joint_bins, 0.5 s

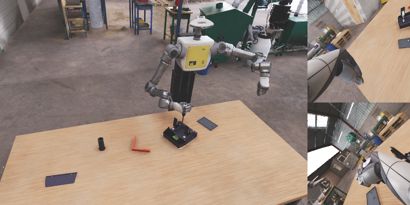R joints 3 30 5 113 102 -50 31, 565 -217 971, -2 100 1, 100 2 3, 0, tips 22 62 116, 21 39 76, 6 37 75, -10 34 69. L joints 35 74 -29 122 67 -66 28, 608 337 1018, 0 0 -100, -91 42 0, 0, tips 19 -46 122, 20 -56 123, 7 -48 70, -11 -45 63. Torso joints 732. Base. Camera 1684 -879 1892, -78 24 -58, 27 96 4

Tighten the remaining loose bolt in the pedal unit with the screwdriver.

127 131 128 136 122 134 140 0 128 128 128 128 128 128 128 128 128 128 128 128 128 128 128 128 128 128 128 1 128 128 128 128 128 128 128 128 128 128 128 128 128 128 128 128
